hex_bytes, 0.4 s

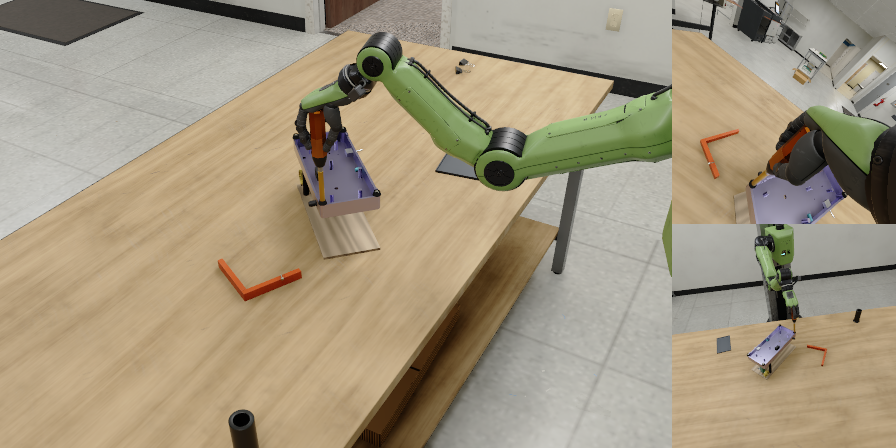R -57 653 1182, -8 100 1, -89 -7 45, 20, tips 15 31 124, 24 64 125, 6 68 125, -10 43 56. Base. Camera 937, -2 58 81, 100 4 0

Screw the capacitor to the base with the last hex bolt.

7F180D78D803819830F2C800800800800800800800800800800800800800800800
